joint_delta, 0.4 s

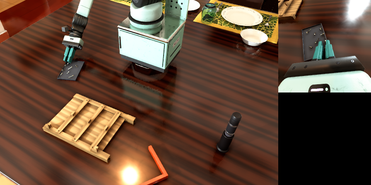R joints 120 81 39 112 32 21 32, 215 -376 26, 81 17 -55, 21 -98 0, 12. Camera 919 451 813, -61 -34 -71, -49 87 0

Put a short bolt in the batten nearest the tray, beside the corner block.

R541526527535518434482500
